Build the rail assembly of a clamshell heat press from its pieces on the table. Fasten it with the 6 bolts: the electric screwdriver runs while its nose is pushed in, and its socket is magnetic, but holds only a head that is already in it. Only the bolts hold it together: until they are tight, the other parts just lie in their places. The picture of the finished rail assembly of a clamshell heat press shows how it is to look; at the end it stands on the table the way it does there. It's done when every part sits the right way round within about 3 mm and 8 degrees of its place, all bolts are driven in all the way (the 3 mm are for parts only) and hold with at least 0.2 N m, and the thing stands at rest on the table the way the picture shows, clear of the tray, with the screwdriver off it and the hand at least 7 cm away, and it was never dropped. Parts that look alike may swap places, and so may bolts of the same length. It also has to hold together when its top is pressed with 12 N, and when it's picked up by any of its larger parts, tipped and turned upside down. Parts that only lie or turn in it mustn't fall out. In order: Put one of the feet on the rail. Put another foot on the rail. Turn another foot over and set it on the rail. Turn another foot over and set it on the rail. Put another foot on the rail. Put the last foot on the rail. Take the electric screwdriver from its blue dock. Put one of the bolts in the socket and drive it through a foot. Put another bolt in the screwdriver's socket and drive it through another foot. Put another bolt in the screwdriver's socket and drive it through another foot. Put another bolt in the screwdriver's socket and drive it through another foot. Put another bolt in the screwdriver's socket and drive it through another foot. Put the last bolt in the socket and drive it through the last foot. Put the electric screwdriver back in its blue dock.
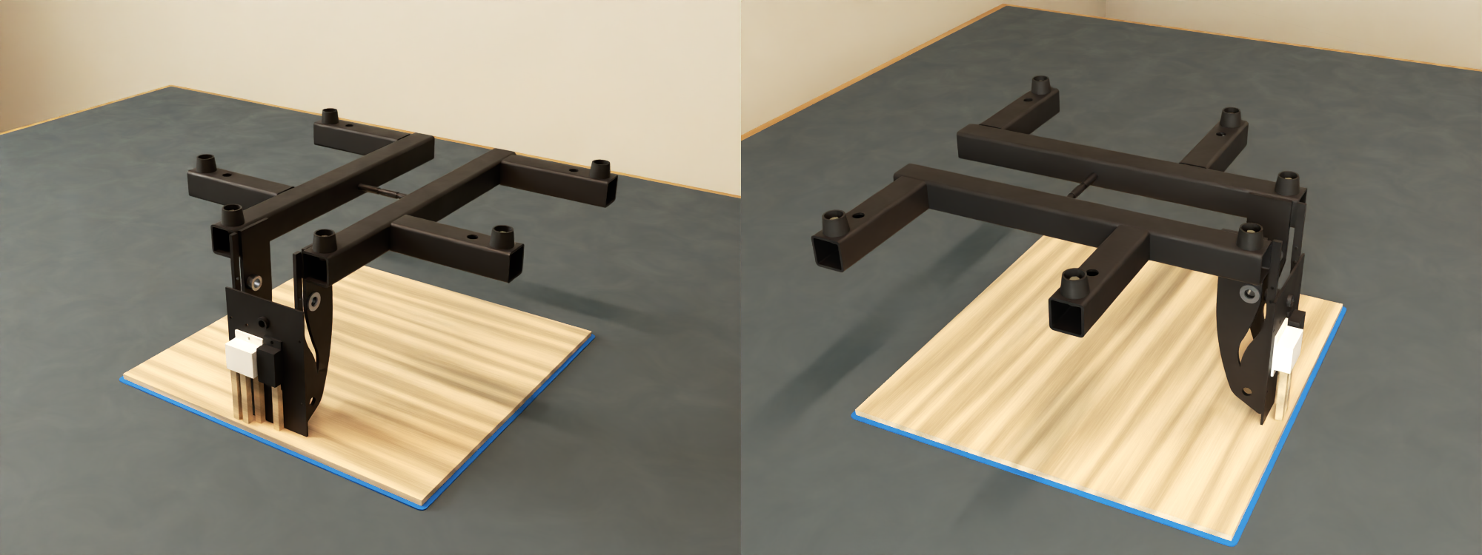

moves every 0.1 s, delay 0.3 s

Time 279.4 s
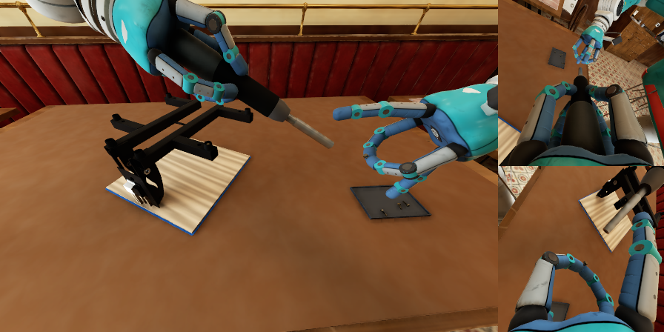C542 R544539296431571514521501598000t500495610i587500615m500505611r413500616e634476246 L497515305587545482536415462022t500517623i517500623m500482622r482500623e385468298 E512542

L515503497503502499500i459503464m498539469r542502463
L511500497i459503464m498539469r542502463
R499500498 L506502496i459503464m498539469r542502463
Li459503464m498539469r542502463
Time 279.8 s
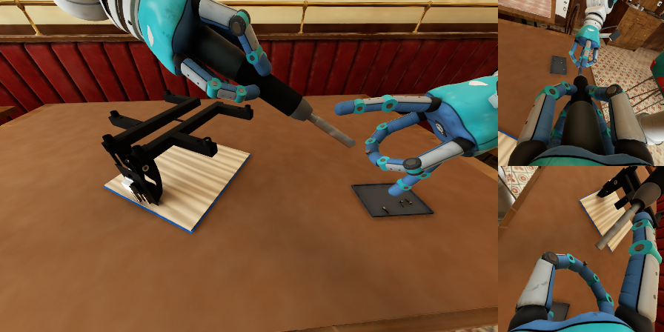C541 R545537293431571515522501598000t500495610i587500615m500505611r413500616e634474241 L506514301587545480529420447022t500517623i517500623m500482622r482500623e392467301 E512542

R500497499 Li459503464m498539469r542502463
Li459503464m498539469r542502463
Li459503464m498539469r542502463
L500498499i459503464m498539469r542502463
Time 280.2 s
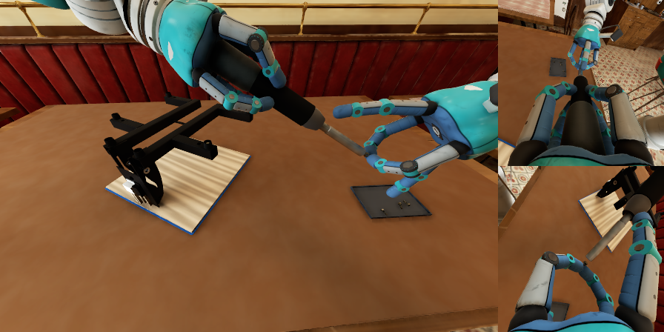C541 R545539293431571515522501598000t500495610i587500615m500505611r413500616e634476241 L508517301587545480529421446022t500517623i517500623m500482622r482500623e394469302 E512542

Li459503464m498539469r542502463
Li459503464m498539469r542502463
Li459503464m498539469r542502463
Li459503464m498539469r542502463
Li459503464m498539469r542502463
Li459503464m498539469r542502463
Li459503464m498539469r542502463
L501497499i459503464m498539469r542502463
L502497499i459503464m498539469r542502463
L503498499i459503464m498539469r542502463
Li459503464m498539469r542502463
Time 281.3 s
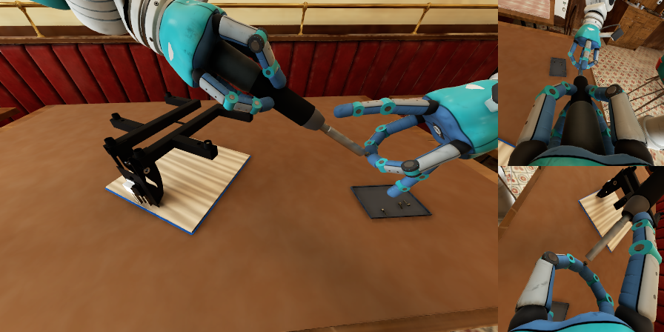C541 R545539293431571515522501598000t500495610i587500615m500505611r413500616e634476241 L508517301587545480529421447022t500517623i517500623m500482622r482500623e394469302 E512542

L501498499i459503464m498539469r542502462
Li459503464m498539469r542502462
L501498499i459503464m498539469r542502462
L501498498i459503464m498539469r542502463
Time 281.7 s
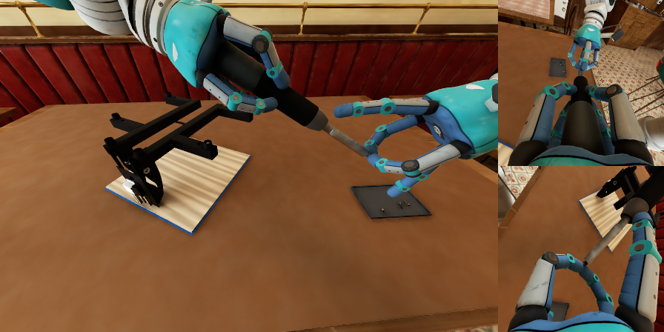C541 R545539293431571515522501598000t500495610i587500615m500505611r413500616e634476241 L510518301587545480529421447022t500517623i517500623m500482622r482500623e395469302 E512542

Lt500470478i459503464m498538469r542502463
Li459503464m498538469r542502463
L500498499t500469477i459503464m498538469r542502462
Rt500503499 Li459503464m498538469r542502462
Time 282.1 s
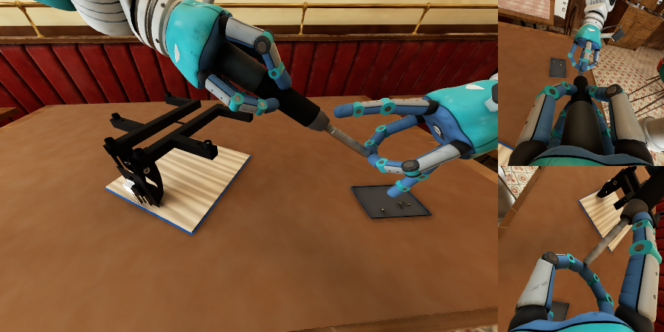C541 R545539293431571515522501598000t500495610i587500615m500505611r413500616e634476241 L510518300587545480529421447022t500517623i517500623m500482622r482500623e396469302 E512542

Li459503464m498538469r542502462
Li459503464m498538469r542502462
Li459502464m498538469r542502462
Rt500502498m500494495 Li459502464m498538469r542502462
Li459502464m498538469r542502462
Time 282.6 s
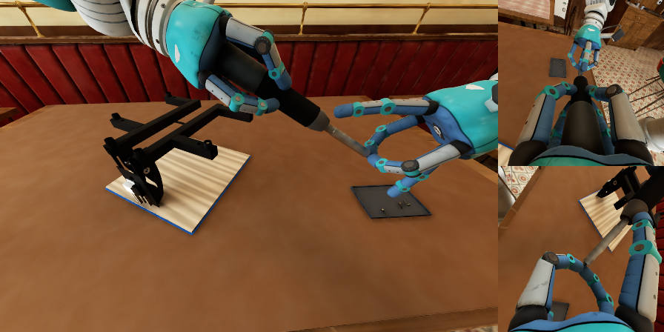C541 R545539293431571515522501598000t500495611i587500615m500505611r413500616e634476241 L510518300587545480529421447022t500517623i517500623m500482622r482500623e396469303 E512542

Li459502464m498538469r542502462
Li459502464m498538469r542502462
Li459502464m498538469r542502462
L501498499i459502464m498538469r542502462
L501499499i459502464m498538469r542502462
L502499499i459502464m498538469r542502462
L502499498t500470477i459502464m498538469r542502462
Rt500503498 L502499498i459502464m498538469r542502462
Rt500504498i499500501m500493495r501500500 L501499498i459502464m498538469r542502462
